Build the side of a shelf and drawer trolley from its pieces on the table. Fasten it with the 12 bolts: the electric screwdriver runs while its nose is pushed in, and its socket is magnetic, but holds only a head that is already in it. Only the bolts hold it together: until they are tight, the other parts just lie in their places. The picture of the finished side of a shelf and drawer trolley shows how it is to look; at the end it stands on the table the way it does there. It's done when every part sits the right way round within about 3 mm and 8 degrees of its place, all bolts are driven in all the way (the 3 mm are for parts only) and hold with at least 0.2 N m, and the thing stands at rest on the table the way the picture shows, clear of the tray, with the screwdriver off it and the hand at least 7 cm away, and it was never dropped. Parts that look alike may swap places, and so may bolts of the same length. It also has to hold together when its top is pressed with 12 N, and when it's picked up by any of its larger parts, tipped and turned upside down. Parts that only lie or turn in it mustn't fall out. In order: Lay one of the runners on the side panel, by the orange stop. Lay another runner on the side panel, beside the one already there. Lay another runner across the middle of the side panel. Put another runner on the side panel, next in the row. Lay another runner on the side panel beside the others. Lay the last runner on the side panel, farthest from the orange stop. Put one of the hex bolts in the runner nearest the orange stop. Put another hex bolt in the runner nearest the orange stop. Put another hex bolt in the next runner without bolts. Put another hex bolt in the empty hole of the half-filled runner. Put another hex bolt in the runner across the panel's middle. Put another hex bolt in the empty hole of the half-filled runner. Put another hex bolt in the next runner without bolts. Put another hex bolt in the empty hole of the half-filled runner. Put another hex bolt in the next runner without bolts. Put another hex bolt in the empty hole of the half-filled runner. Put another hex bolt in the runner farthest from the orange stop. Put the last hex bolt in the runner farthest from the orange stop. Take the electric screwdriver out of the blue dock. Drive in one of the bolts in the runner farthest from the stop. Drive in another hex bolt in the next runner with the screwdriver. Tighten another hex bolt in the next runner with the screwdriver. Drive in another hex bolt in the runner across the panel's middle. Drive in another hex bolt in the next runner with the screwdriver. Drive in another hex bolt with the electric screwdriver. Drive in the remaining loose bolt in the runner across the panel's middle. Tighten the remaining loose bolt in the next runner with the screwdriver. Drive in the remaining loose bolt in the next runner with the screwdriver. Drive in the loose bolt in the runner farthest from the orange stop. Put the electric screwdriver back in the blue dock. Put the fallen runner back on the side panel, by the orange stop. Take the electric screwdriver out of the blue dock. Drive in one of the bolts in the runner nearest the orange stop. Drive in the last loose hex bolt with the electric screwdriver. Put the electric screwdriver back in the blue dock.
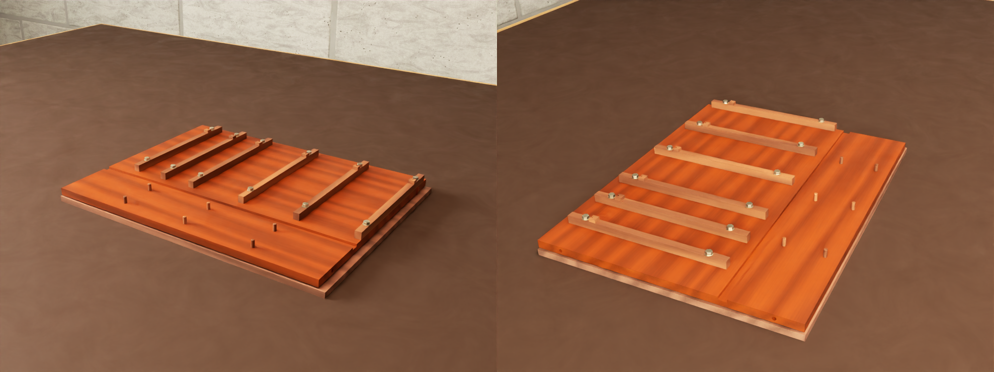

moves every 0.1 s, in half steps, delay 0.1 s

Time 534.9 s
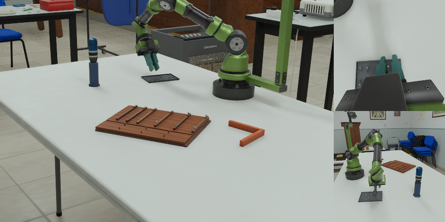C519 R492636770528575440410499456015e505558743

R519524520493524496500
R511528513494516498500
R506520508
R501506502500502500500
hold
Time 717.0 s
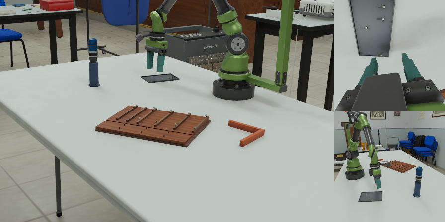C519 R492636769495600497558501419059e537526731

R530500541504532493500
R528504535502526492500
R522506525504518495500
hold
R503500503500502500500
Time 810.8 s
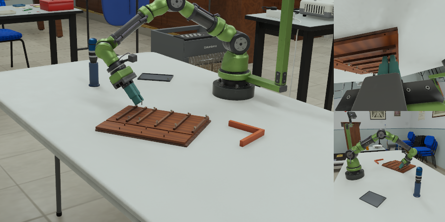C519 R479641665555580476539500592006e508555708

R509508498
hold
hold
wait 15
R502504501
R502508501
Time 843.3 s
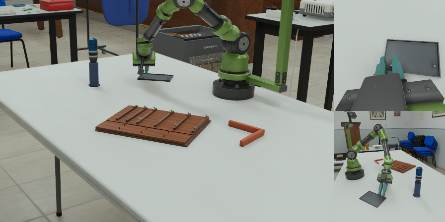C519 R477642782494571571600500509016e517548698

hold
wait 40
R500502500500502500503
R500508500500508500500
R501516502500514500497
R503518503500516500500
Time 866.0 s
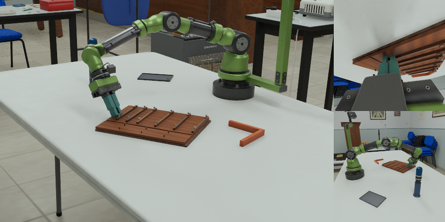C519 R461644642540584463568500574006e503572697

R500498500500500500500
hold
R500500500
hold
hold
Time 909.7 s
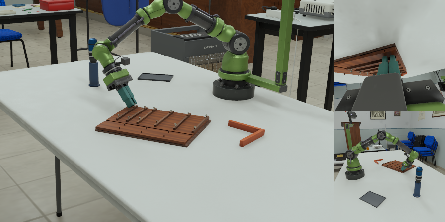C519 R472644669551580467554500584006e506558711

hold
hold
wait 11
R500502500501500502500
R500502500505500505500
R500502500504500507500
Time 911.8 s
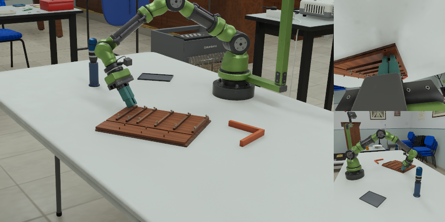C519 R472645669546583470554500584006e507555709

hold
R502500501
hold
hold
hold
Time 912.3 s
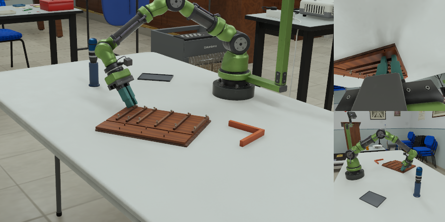C519 R472645669546583470554500584012e507555709

hold
hold
hold
hold
hold
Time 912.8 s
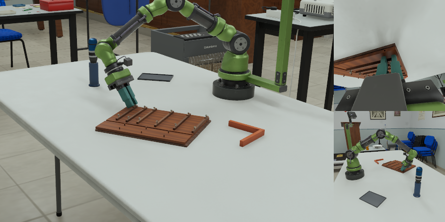C519 R472645669546583470554500584012e507555709

hold
hold
hold
hold
hold
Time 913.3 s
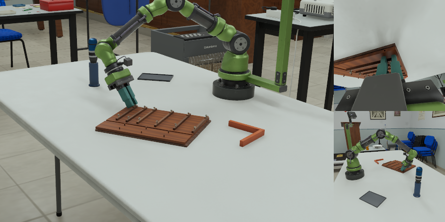C519 R472645669546583470554500584012e507555709

hold
hold
hold
hold
hold
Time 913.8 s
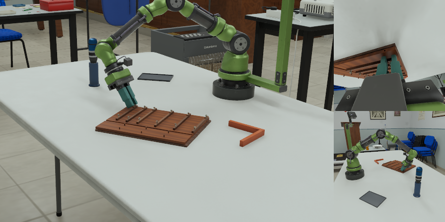C519 R472645669546583470554500584012e507555709

hold
hold
hold
hold
hold
hold
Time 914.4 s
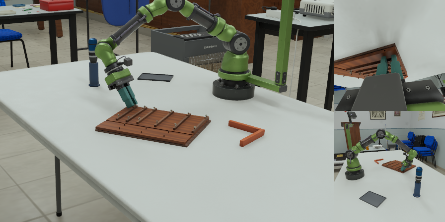C519 R472645669546583470554500584012e507555709

hold
hold
hold
hold
hold
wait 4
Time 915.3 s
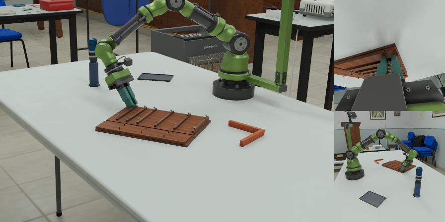C519 R472645669546583470554500584012e507555709

hold
hold
hold
hold
hold
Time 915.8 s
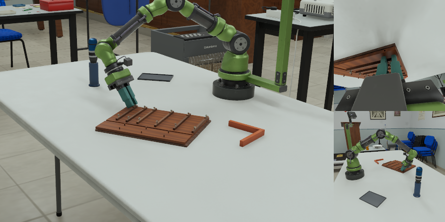C519 R472645669546583470554500584012e507555709

hold
hold
hold
hold
hold
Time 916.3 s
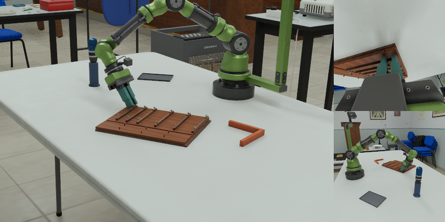C519 R472645669546583470554500584012e507555709

hold
hold
hold
hold
hold
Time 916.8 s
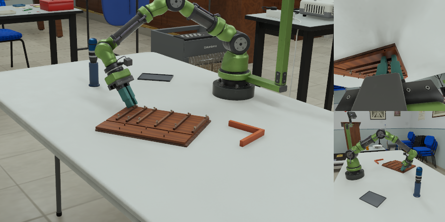C519 R472645669546583470554500584012e507555709

hold
hold
hold
hold
hold
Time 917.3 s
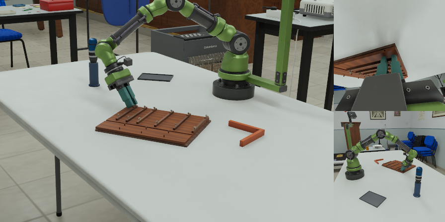C519 R472645669546583470554500584012e507555709

hold
hold
hold
hold
hold
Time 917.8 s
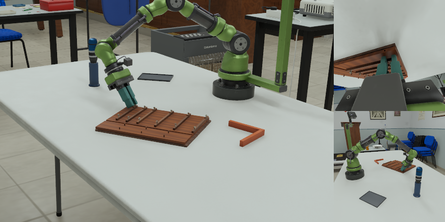C519 R472645669546583470554500584012e507555709

hold
hold
hold
hold
hold
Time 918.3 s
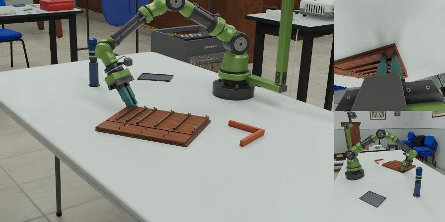C519 R472645669546583470554500584012e507555709

hold
hold
hold
hold
hold
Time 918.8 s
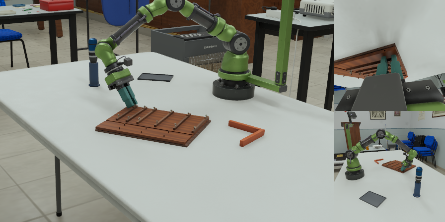C519 R472645669546583470554500584012e507555709

hold
hold
hold
hold
hold
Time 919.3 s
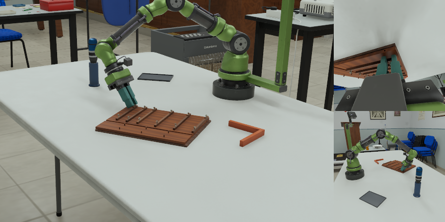C519 R472645669546583470554500584012e507555709

hold
hold
hold
hold
hold
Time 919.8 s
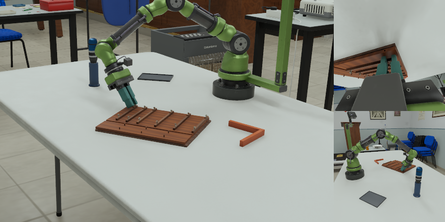C519 R472645669546583470554500584012e507555709

hold
hold
hold
hold
hold
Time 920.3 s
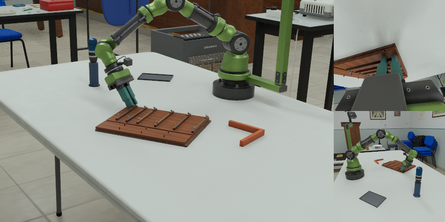C519 R472645669546583470554500584012e507555709

hold
hold
R500496500
R500486500
R498476501
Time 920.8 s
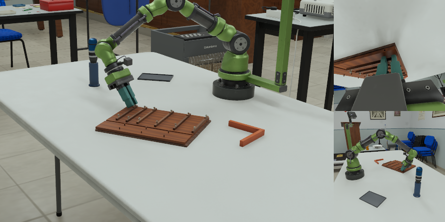C519 R472644669546583470554500584012e508555709

R498472499
R500464500
R504446499
R505426504501500502507
R503412513503500505500
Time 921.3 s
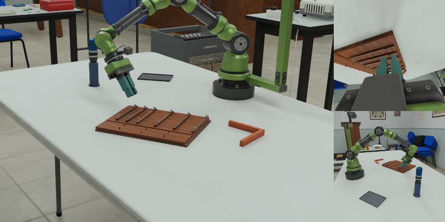C519 R472630669545584470554501584012e512548711

R496410528506502510518
R483418545508504515500
R471432560512504518519
R455448573513504520500
R444460582513504520512
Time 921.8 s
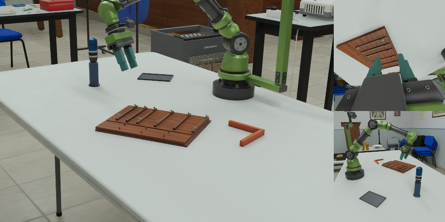C519 R468611681534591475556502583042e520538714

R443468586511504520500
R445472588511504520511
R446476591514504518500
R447482593514504518505
R450488590512504518500
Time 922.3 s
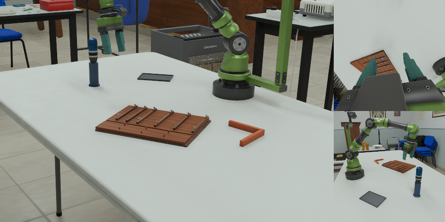C519 R452603705515598485559503580070e521537720

R453490589510504517500
R453488589510504515500
R452486593512504516500
R450488592512504516500
R450488590510504515500
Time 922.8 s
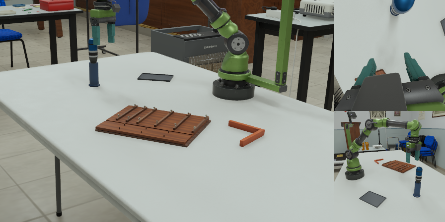C519 R439600730500600495562504579070e518539726

R451490586508502515500
R451490580509502513500
R453492564508504510500
R463496544504502507500
R480498521
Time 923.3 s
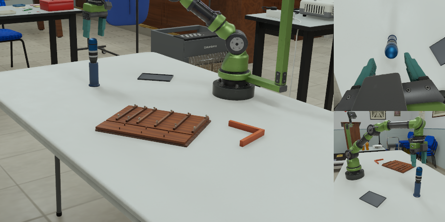C519 R426597750489599503564505577070e510548734

hold
R499500502
hold
hold
hold
hold
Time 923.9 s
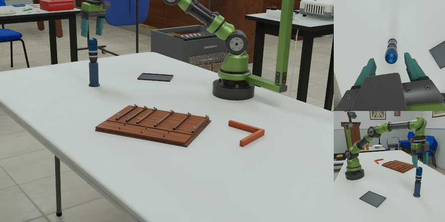C519 R425597752488599503563505577070e508551735

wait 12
R500504500501500498485
R502532501498500491500
R506560502497500487484
R506576502495502486500
R502576501495502488500
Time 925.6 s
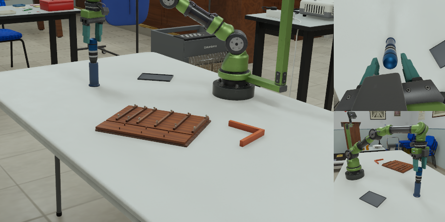C519 R425605752494600502564502577054e505555736

R502564501498500491500
R500544500
R499524498
R500508500498500499500
R500500500
